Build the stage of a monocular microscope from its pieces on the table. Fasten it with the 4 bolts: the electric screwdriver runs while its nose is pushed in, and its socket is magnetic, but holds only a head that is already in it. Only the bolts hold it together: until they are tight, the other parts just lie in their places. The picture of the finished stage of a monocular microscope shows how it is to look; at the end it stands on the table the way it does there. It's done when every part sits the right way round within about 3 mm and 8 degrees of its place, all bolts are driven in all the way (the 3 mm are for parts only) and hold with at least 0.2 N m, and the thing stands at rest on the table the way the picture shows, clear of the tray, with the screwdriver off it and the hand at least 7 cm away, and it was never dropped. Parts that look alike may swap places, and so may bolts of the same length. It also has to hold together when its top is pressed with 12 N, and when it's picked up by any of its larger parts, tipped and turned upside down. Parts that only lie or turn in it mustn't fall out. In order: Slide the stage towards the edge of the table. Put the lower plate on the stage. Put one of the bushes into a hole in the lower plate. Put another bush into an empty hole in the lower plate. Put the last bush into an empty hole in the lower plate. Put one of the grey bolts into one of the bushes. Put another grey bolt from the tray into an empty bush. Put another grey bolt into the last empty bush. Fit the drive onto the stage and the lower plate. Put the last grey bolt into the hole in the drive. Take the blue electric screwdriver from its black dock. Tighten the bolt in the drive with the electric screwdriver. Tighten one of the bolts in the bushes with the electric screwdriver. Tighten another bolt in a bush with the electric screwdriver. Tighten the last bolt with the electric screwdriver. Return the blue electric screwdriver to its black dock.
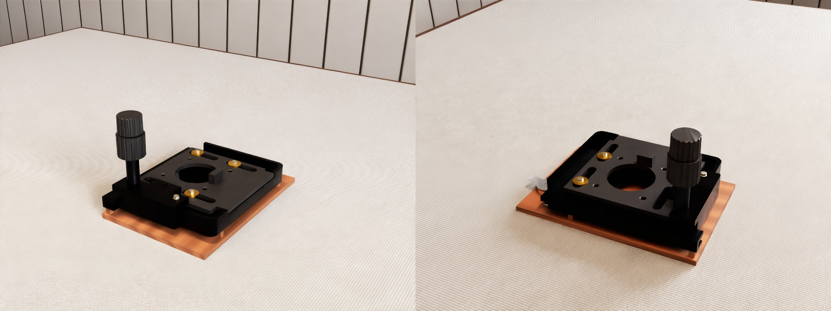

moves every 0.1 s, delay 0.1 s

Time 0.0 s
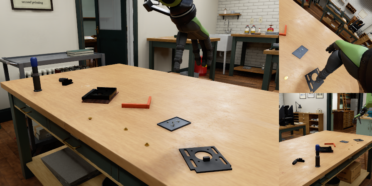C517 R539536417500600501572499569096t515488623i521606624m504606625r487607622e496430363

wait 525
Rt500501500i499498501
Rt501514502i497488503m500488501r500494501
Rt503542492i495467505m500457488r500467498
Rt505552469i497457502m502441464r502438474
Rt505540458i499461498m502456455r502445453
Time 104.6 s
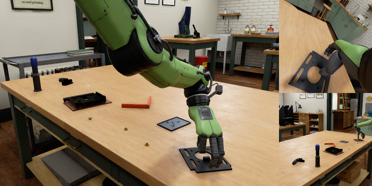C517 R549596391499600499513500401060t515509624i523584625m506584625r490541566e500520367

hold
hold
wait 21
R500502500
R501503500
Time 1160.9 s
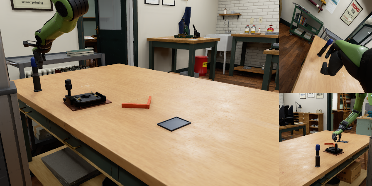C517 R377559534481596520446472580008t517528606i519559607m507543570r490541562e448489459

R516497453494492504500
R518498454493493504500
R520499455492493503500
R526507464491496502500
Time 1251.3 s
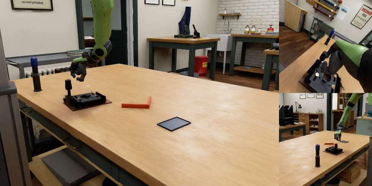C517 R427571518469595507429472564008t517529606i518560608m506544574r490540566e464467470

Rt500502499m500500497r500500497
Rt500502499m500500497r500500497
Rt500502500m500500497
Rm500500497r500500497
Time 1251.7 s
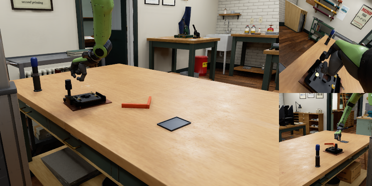C517 R427571518469595507429472564004t517531605i519556606m506544568r490540561e464467470

Rm500500497r500501497
Rt500502501i499505502m500500506r500500505
hold
hold
Rr500500502
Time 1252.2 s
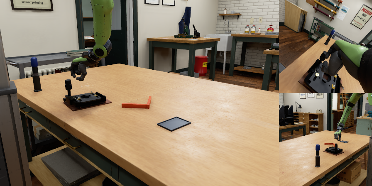C517 R427571518469595507429472564004t517533606i518560608m506543573r490540565e464467470

hold
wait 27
B500500498
R502501498 B500500490
R506503494499502501500 B500500477
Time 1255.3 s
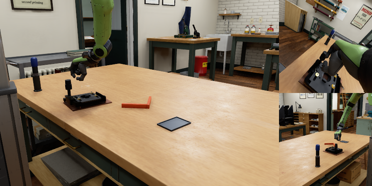C517 R428571517469595507430472565004t517533606i518561608m506544574r490540566e464468469

R511505489499503501500 B500500462
R515506486499504501500 B500500450
R515506485499504501500 B500500440
R512506485499504501500 B500500432
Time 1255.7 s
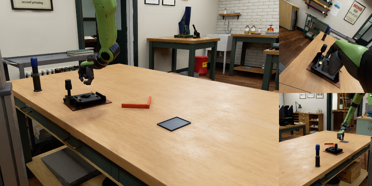C517 R443573501469594512444472578004t517533606i518561608m506544574r490540566e465469451

R509505487500503501500 B500500426
R507504489500502500500 B500500423
R504502493500501500500 B500500424
B500500427
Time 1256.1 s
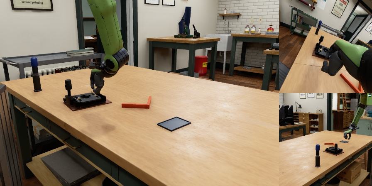C517 R457575476472594519465471589004t517533606i518561608m506544574r490540566e464471426

R499500501 B499500432
R498499505 B499500439
R497497509500498499500 B500500449
R496495514500497499500 B500500461
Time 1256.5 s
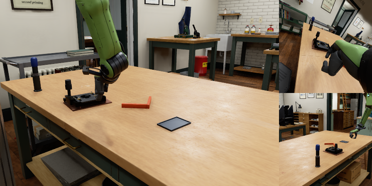C517 R462574459476594524481471594004t517533606i518561608m506544574r490540566e461471407

R495494518500497499500 B500500474
R495494520500496499500 B500500488
R495493520500496498500
R495494518500497499500
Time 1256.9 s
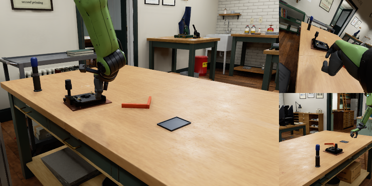C517 R461572462478594524480472594004t517533606i518561608m506544574r490540566e462468405

R497496512500498499500
R498497505
R499498502
hold
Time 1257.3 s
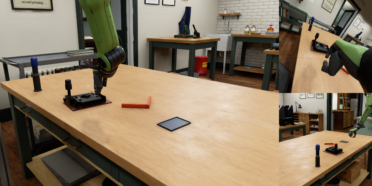C517 R460571466478595523478472593004t517533606i518561608m506544574r490540566e464467406

hold
hold
hold
hold
R500500500500500500500
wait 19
R497501502500501500500
R492505508500503499500
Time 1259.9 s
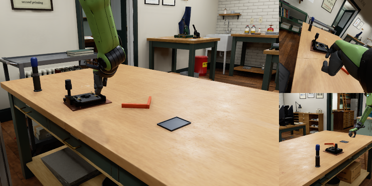C517 R460571466478595524479472594004t517533606i518561608m506544574r490540566e464468406

R486511517500507498500
R479517526499512497500
R474520533498515496500
R472520538497515495500
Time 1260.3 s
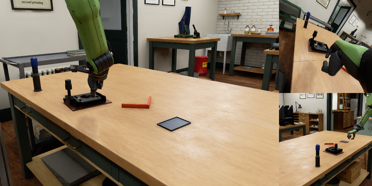C517 R452577476486596525492474596004t517533606i518561608m506544574r490540566e455477403

R473518541497514495500
R474514542496513496500
R476511543495512496500
R477508545494510497500
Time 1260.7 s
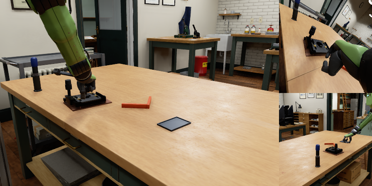C517 R442584493497598521510479597004t517533606i518561608m506544574r490540566e440492406

R476506546494508498500
R475506546493507498500
R475508542492506500500
R477509532492504501500
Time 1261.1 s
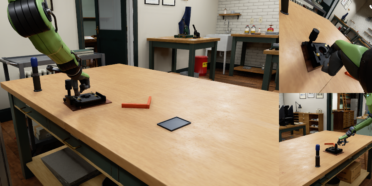C517 R430588514501599510521490597004t517533606i518561608m506544574r490540566e425506419

R481510520493502501500
R487508510495501501500
R492505504497501501500
R496503501
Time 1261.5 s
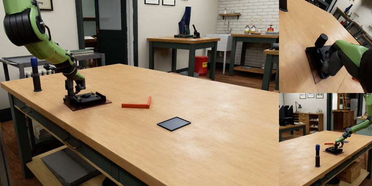C517 R425591518499600503523497597004t517533606i518561608m506544574r490540566e419511426

hold
R500500500
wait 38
R498501500500499500500
R496503499500498499500
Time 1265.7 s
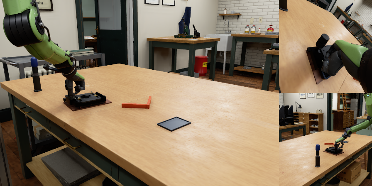C517 R425591518499600503523497597004t517533606i518561608m506544574r490540566e418511426

R495504499
R496503500500499500500t500502500i500498500
R497503501t500502499i500498499
R498503501t501505498i501495498m500500497r500500497
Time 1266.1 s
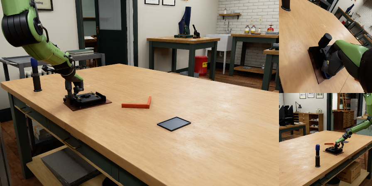C517 R424592518500600503521497598003t517534606i518560608m506544574r490540566e417511427

R498503500
R499503500m500500497r500500497
Ri500498499m500500497r500500497
R500501500t499497502i499502502m500500502r500500503
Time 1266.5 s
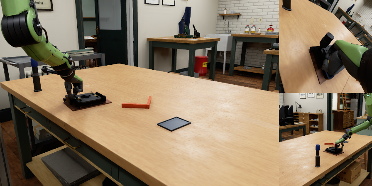C517 R423594518500600503521497598000t518538604i519556606m506544571r490540563e416512427

R500501499m500500502
hold
Ri500501500m500500502
Rm500500502
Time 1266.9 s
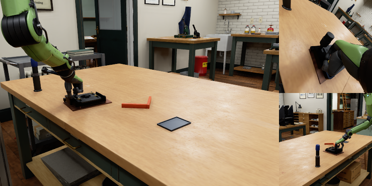C517 R423594517500600503521497598001t517535606i518559608m506543574r490540566e416512427

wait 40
R500500501
R500501501
R500501501
hold
hold
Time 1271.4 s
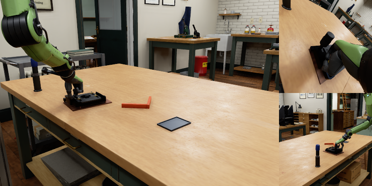C517 R423594518500600503521497598001t517535606i518559608m506543574r490540566e416512427

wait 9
R501500500501500500500
hold
hold
hold
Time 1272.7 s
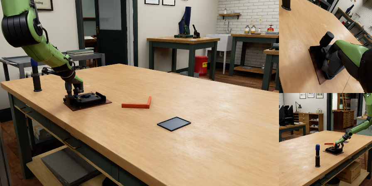C517 R423594518500600504521496598001t517535606i518558607m506543574r490540566e416512427

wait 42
Rt500501499i500499499
Rt501504498i501497498m500500498r500500498
Ri501496498m500500497r500500497
Rm500500497r500500497
Ri500499500m500500497r500500497
R500501500t500501500i500499500m500500497r500500497
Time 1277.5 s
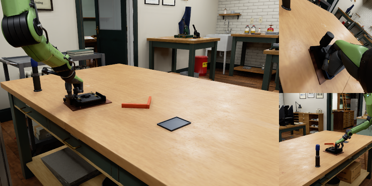C517 R423594518500600504521496598000t518539604i519555606m507543570r490540562e416512427

Rm500500497
Rt500501500i500499500m500500497r500501497
Rt500502500i500499500m500500497
Rr500501498
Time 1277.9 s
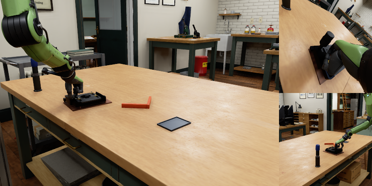C517 R423595518500600504521496598000t518540605i519554606m507544566r490541559e416512427

Ri500498500m500501498r500501499
Rr500501499
Rt500502499
hold
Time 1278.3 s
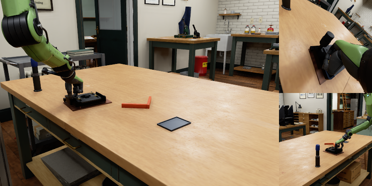C517 R423595518500600504521496598000t518540605i519554606m507544564r490542558e416512427

Ri500498500
hold
R500501500
hold
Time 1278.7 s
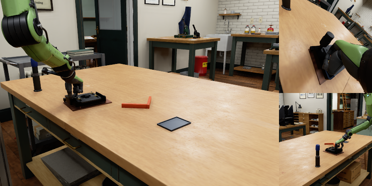C517 R423595518500600504521496598000t518540605i519553607m507544564r490542557e416512427

Ri500498499
hold
Rt500502500
hold
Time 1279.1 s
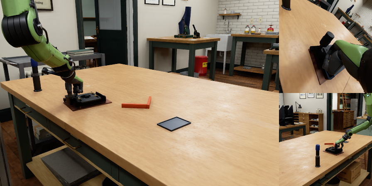C517 R423595518500600504521496598000t518541604i519553607m507544564r490542557e416512427

hold
hold
hold
hold
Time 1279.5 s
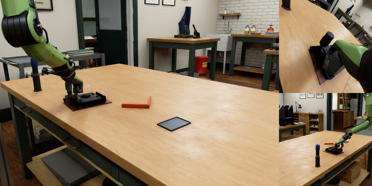C517 R423595518500600504521496598000t518541605i519553607m507544564r490542557e416512427

hold
hold
hold
hold
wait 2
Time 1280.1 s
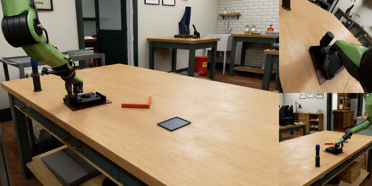C517 R423595518500600504521496598000t518541605i519553607m507544564r490542557e416512427

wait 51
R499501500
hold
hold
hold
R499501500
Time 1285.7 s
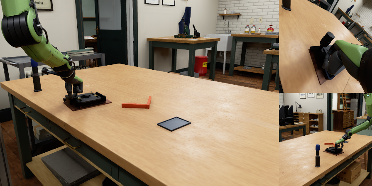C517 R423595518500600504521496598000t517541605i519553607m507544564r490542557e416512427

hold
hold
hold
hold
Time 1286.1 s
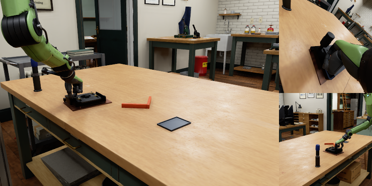C517 R423595518499600504521496598000t517541605i519553607m507544564r490542557e416512427

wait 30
R501501500
hold
hold
R501501500
hold
R501501500
R501501500
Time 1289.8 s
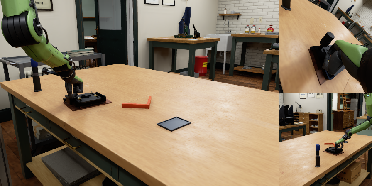C517 R423595518500600504521496598000t517542605i519553607m507544564r490542557e416512428

R500500500
hold
hold
hold
hold
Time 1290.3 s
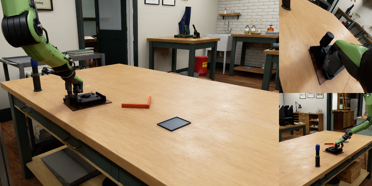C517 R423594518500600504521496598000t517541605i519553607m507544564r490542557e416512427

hold
hold
hold
hold
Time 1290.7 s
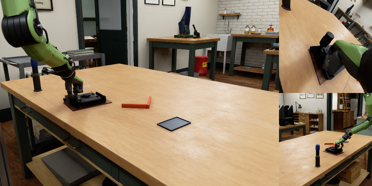C517 R423594518500600504521496598000t517541605i519553607m507544564r490542557e416512427

hold
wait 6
Rt501500500i500499500m500500501
Rm500500502r500500501
Rt500499501m500499503r500499502
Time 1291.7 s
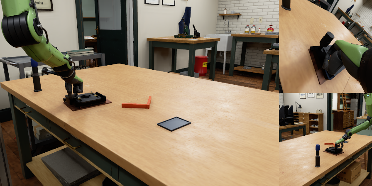C517 R423594518500600504521496598000t518541605i519553607m507544565r490542558e416512427

Ri500499500m500499503r500499503
Ri500499500m500500503r500499503
Ri500500501m500500503r500499503
Ri500500499
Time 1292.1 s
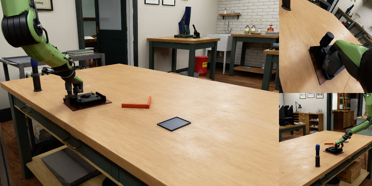C517 R423594518500600504521496598000t518541605i519554608m507544569r490541562e416512427

Ri500500499m500500502r500500502
hold
Rm500500501r500500501
Ri500499501m500500501
hold
Ri500499500
Rr500500501
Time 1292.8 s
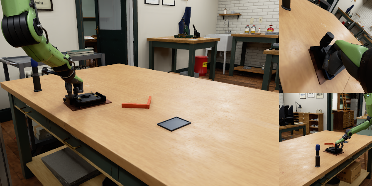C517 R423594518500600504521496598000t518541605i519554608m507543571r490541563e416512427

hold
Rm499500501
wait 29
R501501500
hold
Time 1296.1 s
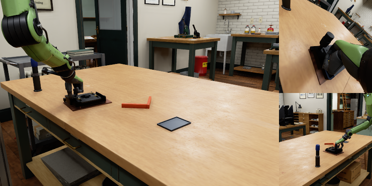C517 R423594518500600504521496598000t518541605i519554608m506543572r490541564e416512427

hold
hold
R500502500
hold
hold
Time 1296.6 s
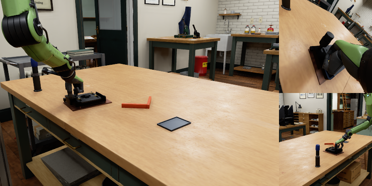C517 R424595518500600504521496598000t518541605i519554608m506543572r490541564e417512428

hold
hold
hold
hold
